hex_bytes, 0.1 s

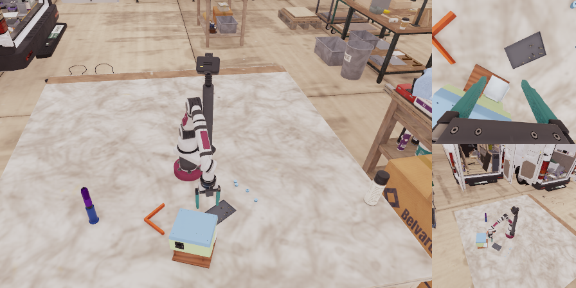R -2 1126 963, 0 100 2, 97 0 23, 80. Camera 1292, 2 63 78, 100 -3 0

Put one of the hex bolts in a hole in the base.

82285785880A7FF7134A4
